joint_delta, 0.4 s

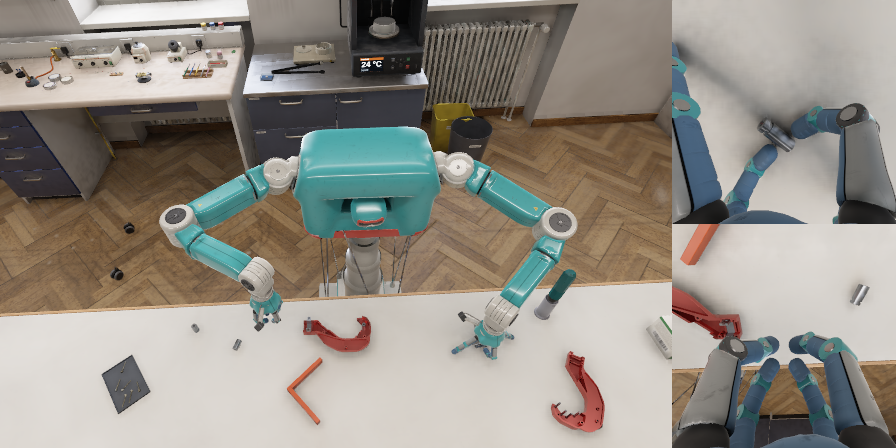R joints 62 72 -57 119 -92 90 16, 401 -299 909, 0 0 -100, -73 -69 0, 18, tips 0 -15 123, 15 0 123, 0 16 124, -15 0 123. L joints 56 66 -74 100 -103 69 -120, 440 345 758, 0 0 -100, -98 -22 0, 22, tips 0 17 110, 96 0 109, 0 -18 110, -96 0 108. Torso joints 410. Base. Camera 962 -74 1930, -67 -2 -74, 1 100 -4

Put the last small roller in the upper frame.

R501499500498500501499501t500500500i500500501m500500500r500500500 L498499499499499498500495t500497502i500500500m500504501r499500500 B500500500
